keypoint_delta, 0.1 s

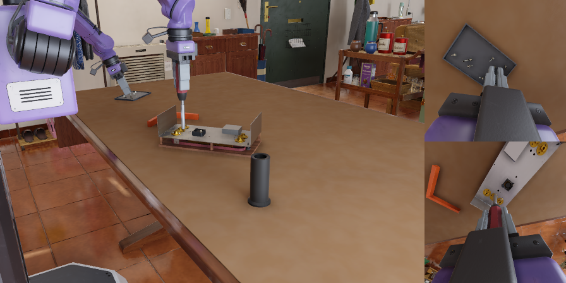R -91 225 1066, -1 100 0, 44 0 -90, 28. L -372 362 1602, 38 93 4, 11 0 -99, 7. Base. Camera 1155, -1 35 94, 100 2 0

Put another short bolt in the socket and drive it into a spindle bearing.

R498500498512500476487500527 L500500500500500495499500504 B500500500
